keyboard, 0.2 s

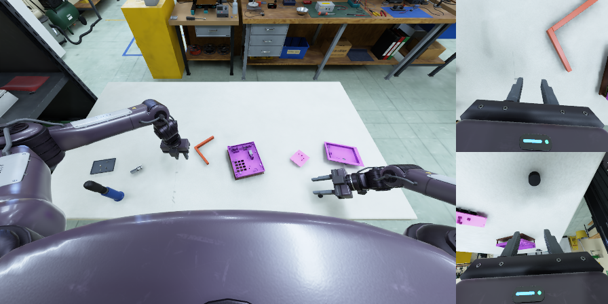R 390 664 205, -69 72 11, -17 -1 -99, 49. L -224 649 345, 2 100 -2, 100 -2 -1, 37. Base. Head 0 60. Camera 750, 0 87 50, 100 0 0

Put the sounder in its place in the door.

R> f28 x17 L> a41 f3 s4 k1 e9 l1
